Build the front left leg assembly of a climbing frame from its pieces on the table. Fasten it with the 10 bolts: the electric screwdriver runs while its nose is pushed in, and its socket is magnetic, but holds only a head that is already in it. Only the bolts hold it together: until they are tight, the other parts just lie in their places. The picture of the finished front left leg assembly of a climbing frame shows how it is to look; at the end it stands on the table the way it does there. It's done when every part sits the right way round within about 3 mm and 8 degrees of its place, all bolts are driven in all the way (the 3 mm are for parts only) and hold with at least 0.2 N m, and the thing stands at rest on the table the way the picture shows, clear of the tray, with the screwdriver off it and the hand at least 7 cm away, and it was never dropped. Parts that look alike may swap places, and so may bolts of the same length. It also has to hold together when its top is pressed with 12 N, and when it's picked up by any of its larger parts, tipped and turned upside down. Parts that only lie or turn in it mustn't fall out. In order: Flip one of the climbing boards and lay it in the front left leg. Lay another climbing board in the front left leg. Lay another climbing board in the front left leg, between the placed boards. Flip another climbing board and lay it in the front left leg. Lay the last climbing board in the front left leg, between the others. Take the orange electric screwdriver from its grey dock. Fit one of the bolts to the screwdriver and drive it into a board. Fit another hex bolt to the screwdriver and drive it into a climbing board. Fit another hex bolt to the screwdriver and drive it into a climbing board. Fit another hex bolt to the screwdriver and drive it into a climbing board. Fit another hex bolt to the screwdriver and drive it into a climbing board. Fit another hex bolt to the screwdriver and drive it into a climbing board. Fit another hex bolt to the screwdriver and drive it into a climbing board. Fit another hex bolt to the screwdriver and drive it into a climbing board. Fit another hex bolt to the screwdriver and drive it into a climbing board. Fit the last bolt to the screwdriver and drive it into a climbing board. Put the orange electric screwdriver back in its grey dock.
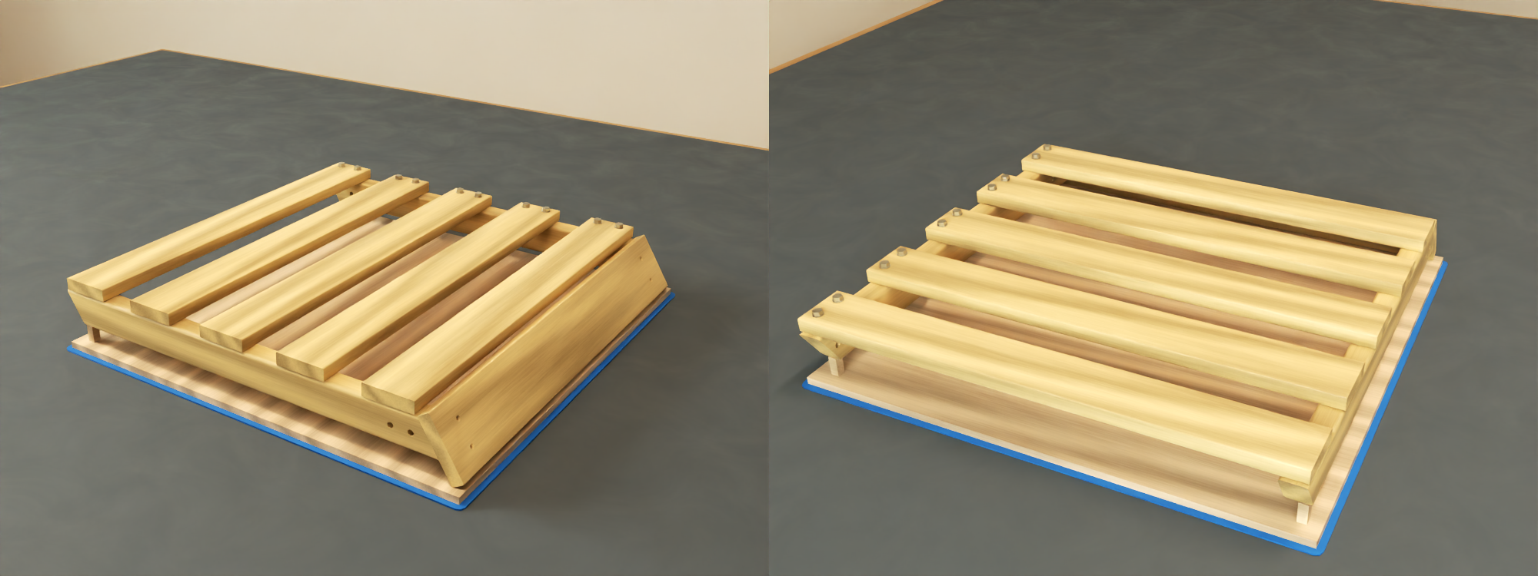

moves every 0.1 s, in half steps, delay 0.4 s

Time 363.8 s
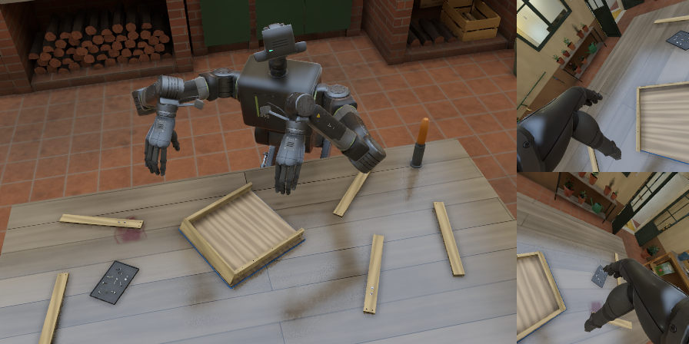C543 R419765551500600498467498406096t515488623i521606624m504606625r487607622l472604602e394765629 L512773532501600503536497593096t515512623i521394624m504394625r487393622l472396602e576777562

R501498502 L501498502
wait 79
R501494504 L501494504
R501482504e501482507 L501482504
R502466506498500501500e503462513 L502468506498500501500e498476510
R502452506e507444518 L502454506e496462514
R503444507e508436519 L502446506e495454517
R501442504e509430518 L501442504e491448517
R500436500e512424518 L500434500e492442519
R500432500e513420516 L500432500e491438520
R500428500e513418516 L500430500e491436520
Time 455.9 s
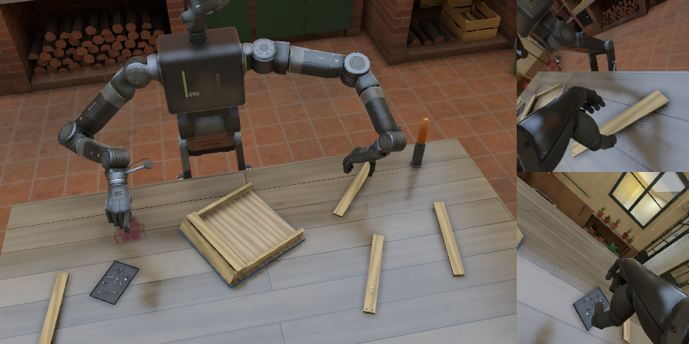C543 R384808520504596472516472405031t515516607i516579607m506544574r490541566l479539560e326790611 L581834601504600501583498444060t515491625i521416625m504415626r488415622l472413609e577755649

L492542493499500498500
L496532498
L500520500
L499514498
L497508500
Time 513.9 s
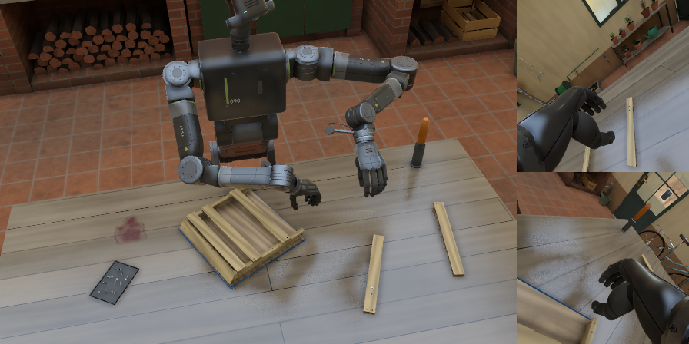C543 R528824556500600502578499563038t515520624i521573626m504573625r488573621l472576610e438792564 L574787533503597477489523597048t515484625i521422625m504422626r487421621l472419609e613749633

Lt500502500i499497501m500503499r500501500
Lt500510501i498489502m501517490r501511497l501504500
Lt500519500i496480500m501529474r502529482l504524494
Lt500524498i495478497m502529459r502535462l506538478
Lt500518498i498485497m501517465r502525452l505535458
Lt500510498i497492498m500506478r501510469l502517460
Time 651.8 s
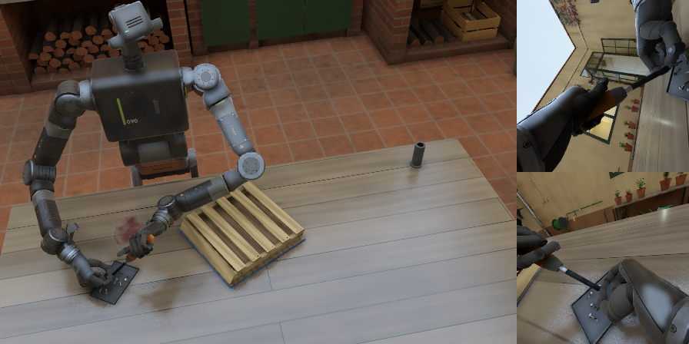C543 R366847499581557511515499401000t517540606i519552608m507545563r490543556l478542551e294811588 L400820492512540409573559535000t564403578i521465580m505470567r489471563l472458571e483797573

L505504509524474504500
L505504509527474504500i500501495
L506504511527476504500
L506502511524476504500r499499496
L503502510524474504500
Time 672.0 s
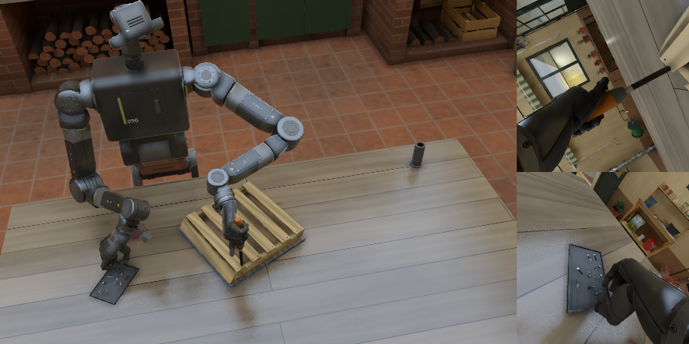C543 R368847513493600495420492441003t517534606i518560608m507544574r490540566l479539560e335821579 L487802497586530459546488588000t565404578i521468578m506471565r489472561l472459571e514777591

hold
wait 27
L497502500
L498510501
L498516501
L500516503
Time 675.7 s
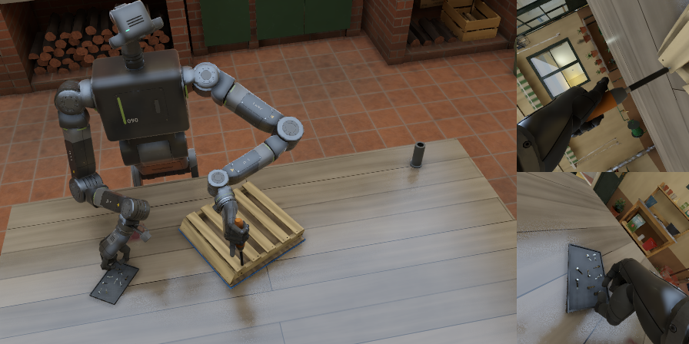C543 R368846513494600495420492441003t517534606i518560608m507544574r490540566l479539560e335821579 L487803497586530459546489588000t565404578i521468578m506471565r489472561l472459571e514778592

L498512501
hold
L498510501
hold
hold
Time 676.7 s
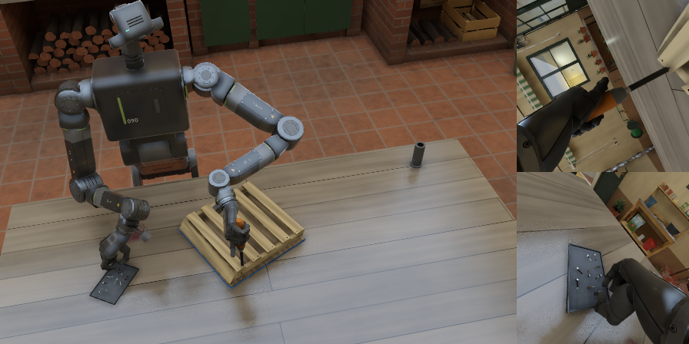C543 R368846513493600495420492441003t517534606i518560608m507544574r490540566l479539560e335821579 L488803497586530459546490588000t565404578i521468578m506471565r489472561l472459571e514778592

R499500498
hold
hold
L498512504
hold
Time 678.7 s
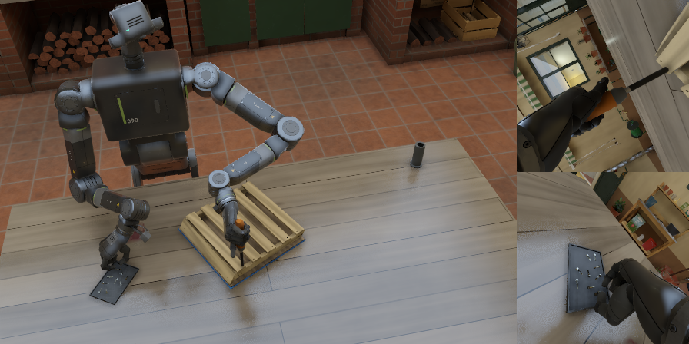C543 R368846513493600495420492441003t517534606i518560608m507544574r490540566l479539560e335821579 L488804497586530459546490588000t564404578i521468578m506471565r489472561l472459571e514778592

hold
hold
L498512504
hold
hold
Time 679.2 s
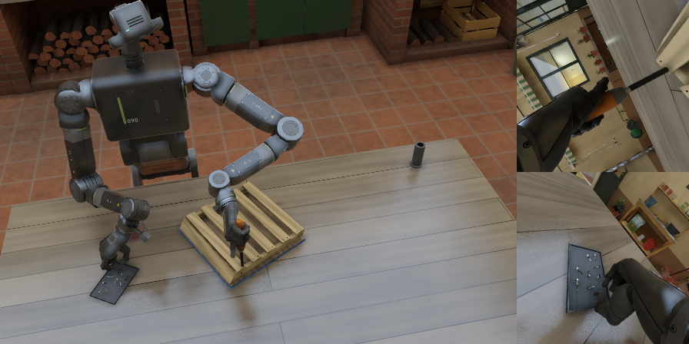C543 R368846513494600495420492441003t517534606i518560608m507544574r490540566l479539560e335821579 L488804497586530459546490588000t564404578i521468578m506471565r489472561l472459571e514778592

L498512501
hold
hold
hold
hold
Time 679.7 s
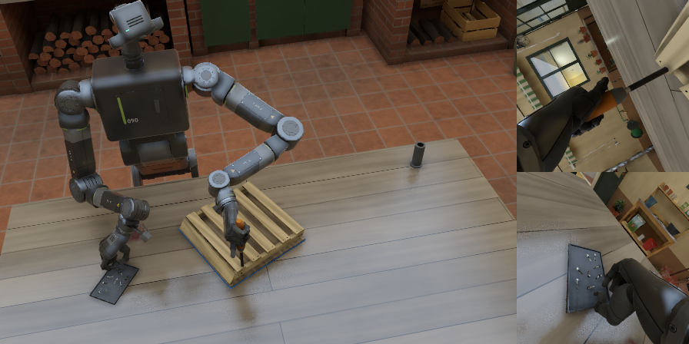C543 R368846513494600495420492441003t517534606i518560608m507544574r490540566l479539560e335821579 L488804497586530459546490588000t564404578i521468578m506471565r489472561l472459571e514778592

hold
Lr500498496l500500498
Li501501494
hold
hold
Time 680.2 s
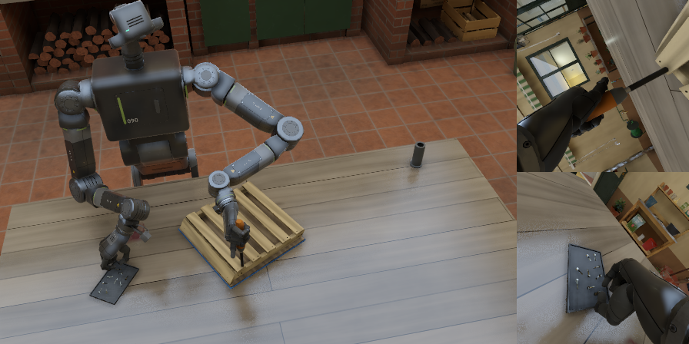C543 R368846513494600495420492441003t517534606i518560608m507544574r490540566l479539560e335821579 L488805497586530459546490588000t564403578i521468577m506472564r489472560l472459571e514778592

Le389690589
hold
hold
L518516516
hold
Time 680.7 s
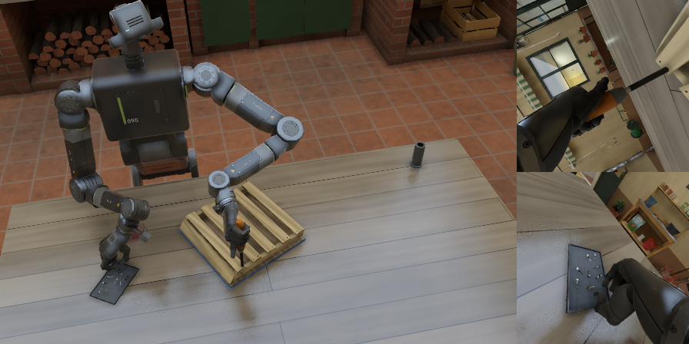C543 R368846513493600495420492441003t517534606i518560608m507544574r490540566l479539560e335821579 L487804496586530459546489588000t565404578i521468577m506472564r489472560l472459571e514778592

hold
hold
hold
hold
hold
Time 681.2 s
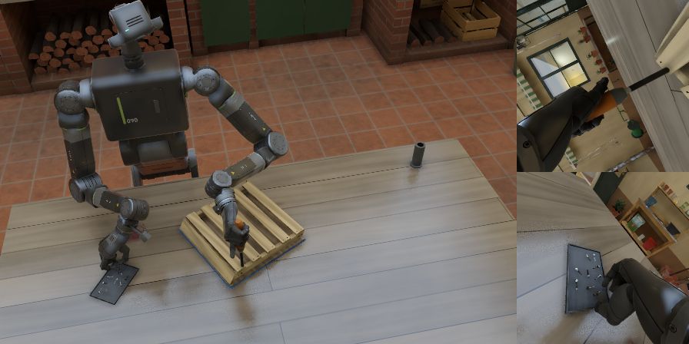C543 R367847513494600495420492441003t517534606i518560608m507544574r490540566l479539560e335821579 L487804497586530459546490588000t564403578i521469577m505472564r489472560l472459571e500802602

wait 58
R501502494500498500500 L497508503
R502508490500494500500 L497506503
R506514485500490500500 L496500501
R507518484499488498500 L494494502
R506518485 L493488501
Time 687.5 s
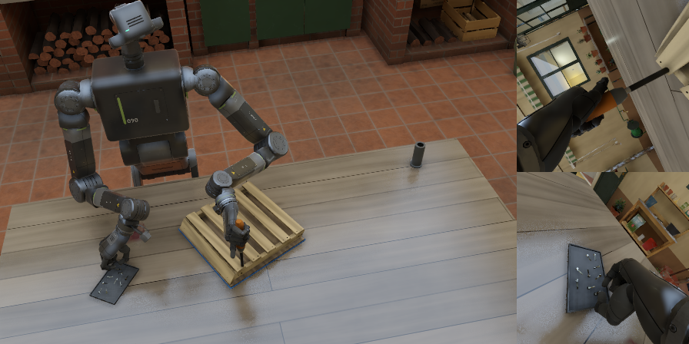C543 R368847513494600495420492441003t517534606i518560608m507544574r490540566l479539560e335821579 L487805497586530459546490588000t564403578i521469577m505472564r489472560l472459571e500802603

R504516492502494499500 L494482499
R500508497 L496468501
L497460503
R496500501 L497466503
L497476503
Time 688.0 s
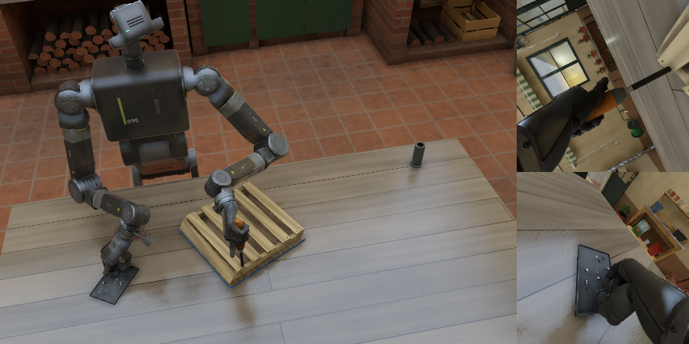C543 R369851509494600495424492435003t517534606i518560608m507544574r490540566l479539560e334821579 L487803496586529459546489588000t564403578i521469577m506472564r489472560l472459571e500802602

L498486501
hold
hold
hold
hold
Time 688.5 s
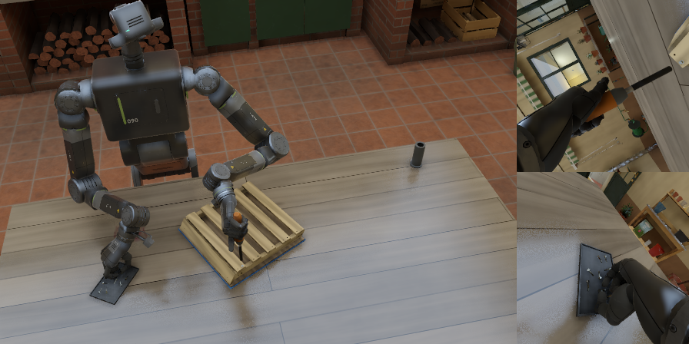C543 R369852509494600495425493434003t517534606i518560608m507544574r490540566l479539560e334821579 L487796497586529459546489588000t564404578i521469577m506472564r489472560l472459571e501800599

R498500501
hold
R498502501
R498502501
R498502501
Rt500499501
Rt501500500i500499500
Rt500503499i500497499m500500499r500500499l500500499
Rt501505498i501495498m500500497r500500497l500500497
Rt501505498i501495498l501500497
Ri501496498m500500497r500500497
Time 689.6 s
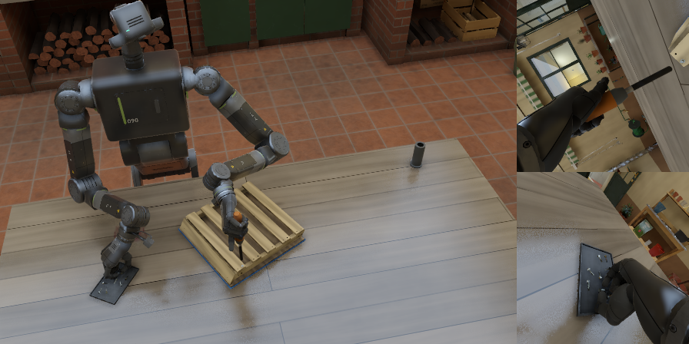C543 R369852509495600495425493434003t517534606i518560608m507544574r490540566l479539560e334821579 L487796497586529459546489588000t564404578i521469577m506472564r489472560l472459571e501800599

R498500501t500502500m500500497r500500497l501501497
R498502501t499496503i499504503m500500502r500500502l500500502
R498498501t499495503m500500502r500501504l500500502
Rt499494503i499505503l500499502
Ri499504502m499500502r500500502l500500502
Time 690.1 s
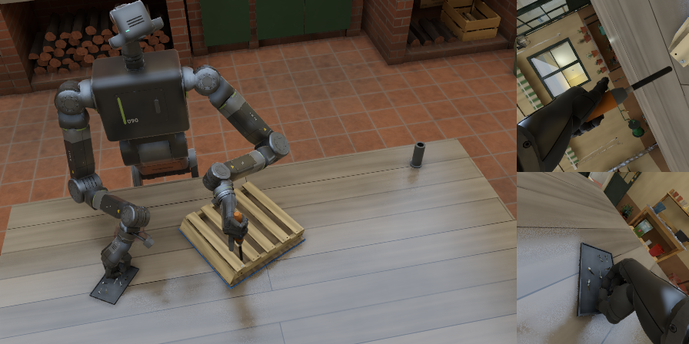C543 R369852509494600495425493434000t518539604i519555605m507544571r490540563l479539557e334821579 L487796497586530459546489588000t564404578i521469577m506472564r489472560l472459571e501800599

Ri499503502
Rt500497502m500500502
hold
Rt500504501i500496501
Ri501495500
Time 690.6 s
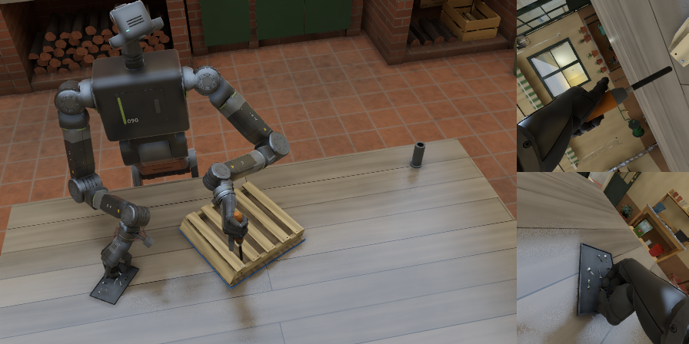C543 R369852509495600495425493434000t517536606i518558608m506544573r490540566l479539559e334821579 L487796497586529459546489588000t564404578i521469577m506472564r489472560l472459571e501800599

R498502501t500504500i501494500
Rt500503500i501495500
R497500500t500503500i500497500
Rt500499499i500499499
Rt501502497i501497497m500500499r500500498l500500499
R498502501t501504496i501495496m500500497r500500497l500500497
R498500501t501505497l501500497
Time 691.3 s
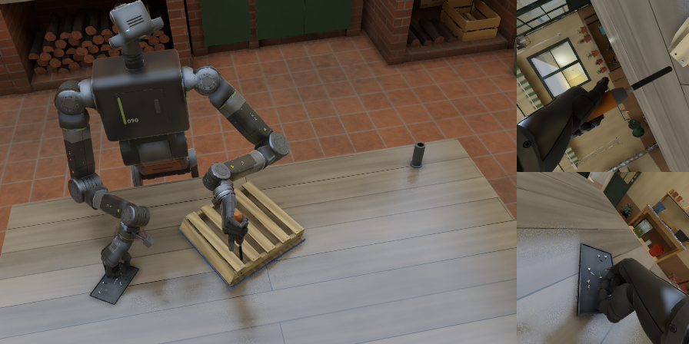C543 R369852509495600495425493434000t517539607i519553608m507544574r490540566l479539560e334821579 L487796497586529459546489588000t564404578i521469577m506472564r489472560l472459571e501800599

Rm500500497r500500497
Rt500502500i500497499m500500497r500500497l501501497
Rm500500497l500500498e526508526
Rm500500497r500501498l500501498
hold
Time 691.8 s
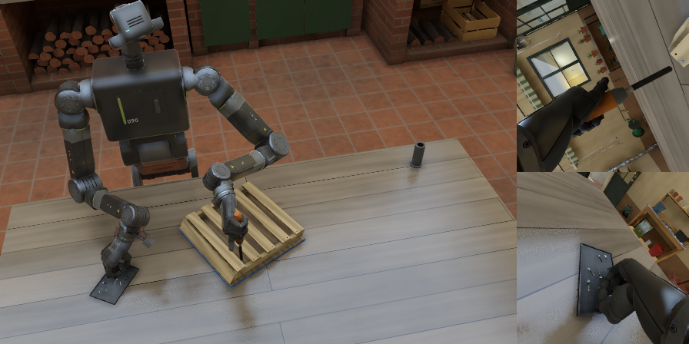C543 R369852509495600495425493434000t518539605i519552607m507544571r490540564l479539557e334821579 L487796497586529459546489588000t564404578i521469577m506472564r489472560l472459571e501800599

Rr499501499l500501499
Rt501503499i501496498r499501499
hold
hold
hold
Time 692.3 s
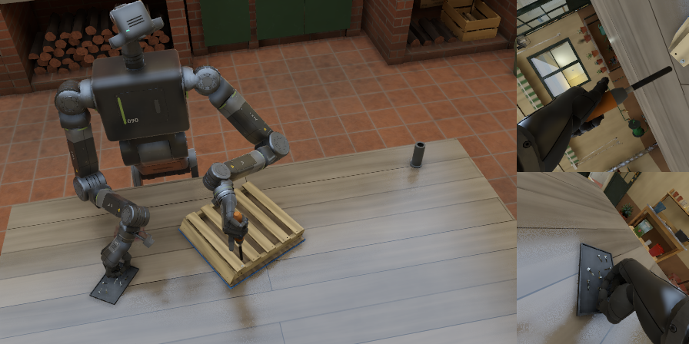C543 R369852509495600495425493434000t517539606i519552608m507544567r491541560l479540554e338822582 L487796497586529459546489588000t564404578i521469577m506472564r489472560l472459571e501800599

Rt500503499
hold
R499496498
R499490498 L496490501
R499484498500498497500 L490478500
R496480498502488493500 L473468501500502503500
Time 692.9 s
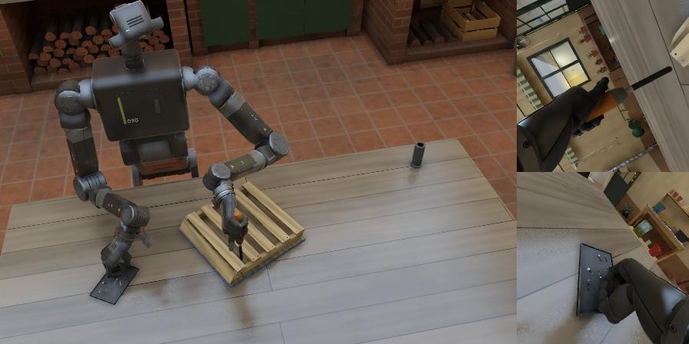C543 R369852509495600495425493434000t518539606i519552608m507544567r490541560l479541554e338822582 L487796497586529459546489588000t564404578i521469577m506472564r489472560l472459571e501800599

R493480495503474488500t501504498i501496497m500500499r500501499 L447466501498502507500
R491482492502460478500t501505498i501495497m500501498r500501498l500501499 L420472503496506511500
R488484489502448470500t501506497i501494496l500501498 L400484503494510518500
R487484487500442464500m500501498r500501498 L391498505490512523500
R489486486496440460500m500500498r500501498e400484516 L390508506488516530500
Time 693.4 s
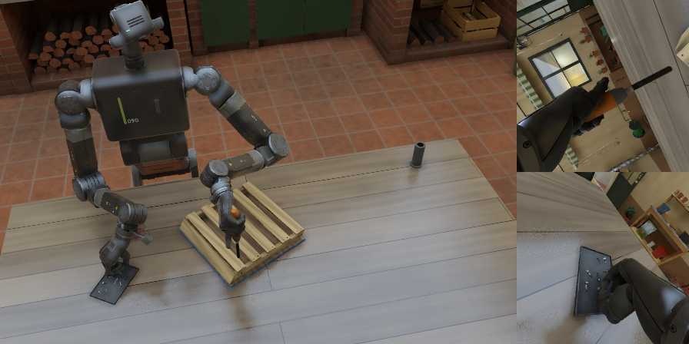C543 R369849508498600496429496430000t517539606i520552608m507544567r490541560l479541554e337822582 L484792497586530458547489588000t564404578i521469577m506472564r489472560l472459571e500800597

R490490488491444453500t501505498l500500499 L390516503488518533500
R491496489490452446500 L389520499486518534500
R491498489492460442500 L391522498487518531500e447530507
R491502489492466439500 L395524497488518530500
R494502489490472439500 L402528496488518530500
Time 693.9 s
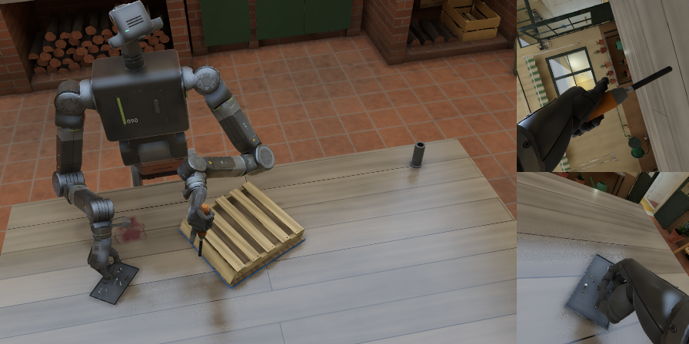C543 R367846504527596501470510405000t518540606i520552608m507545564r490543557l478542552e318820585 L457792497573542447556506583000t565404578i521469577m506472564r489472560l472459571e488807592

R494502489488478443500 L408540494488516533500
R491502489488484453500e490494503 L415552493488518533500
R492502491492490468500 L418566494487518531500
R499500496496496483500 L427570495487516528500e460522540
L436566497492512522500
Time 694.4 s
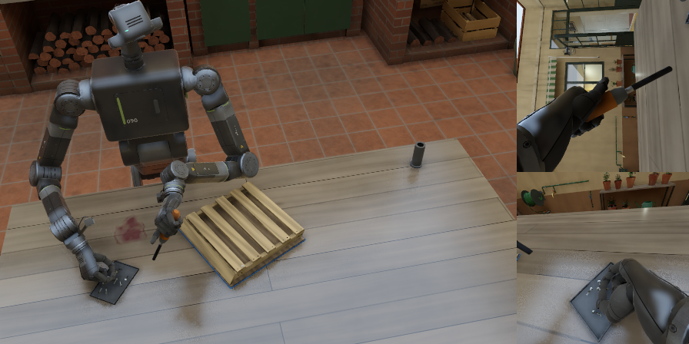C543 R367847501569572510508506400000t518540606i520552608m507545563r490543556l478541551e298813589 L429799496551553432563532571000t565404578i521469577m506472564r489472560l472459571e474815594

R503500500500500497500 L449552497494510515500
L462534497
L480518498r500498496
L492506499
hold
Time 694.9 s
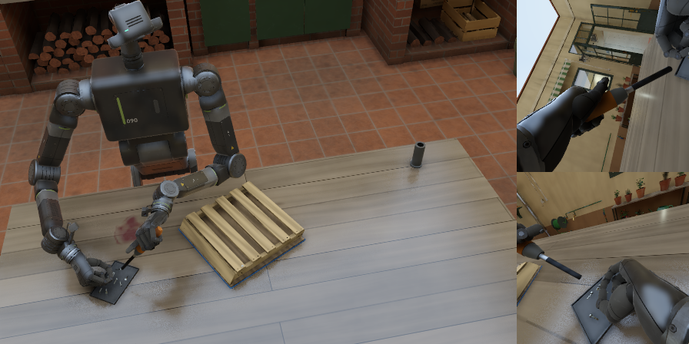C543 R366847499581557511514499401000t518540606i520552608m507545563r490543556l478541551e297813590 L409816494529555422561552559000t565404578i521469577m506472564r489472560l472459571e462821604

hold
hold
L503498500
hold
Le519494485
Le541486467
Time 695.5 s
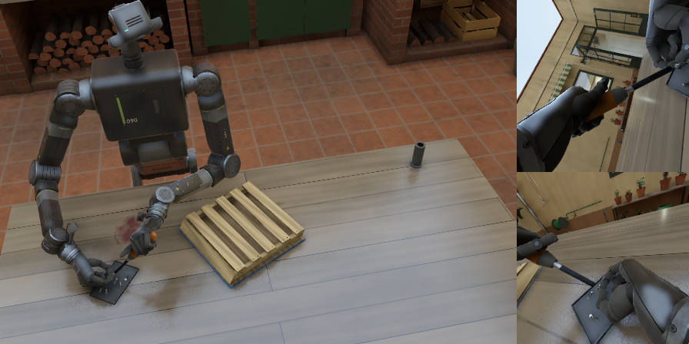C543 R367847499581557511515499401000t518540606i520552608m507545563r490543556l478541551e297813590 L405820493527554420561554558000t565404578i521469577m506472564r489472560l472459571e457822606

Le554476452
Le556470448
Le552466446
Le546464445
Le533472458
hold
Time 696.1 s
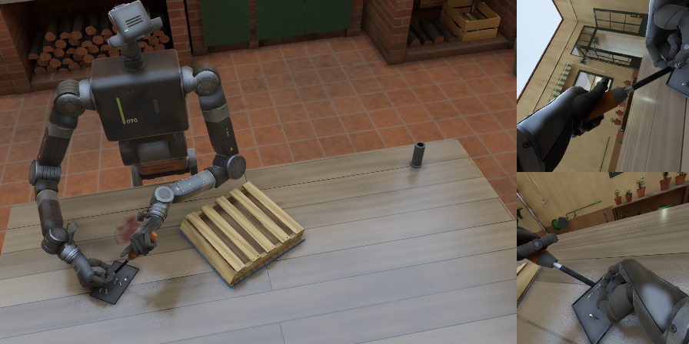C543 R367847499581557511515499401000t518540606i520552608m507545563r490543556l478541551e297813590 L405820493527554420561554558000t565404578i521469577m506472564r489472560l472459571e464820600

hold
hold
hold
hold
hold
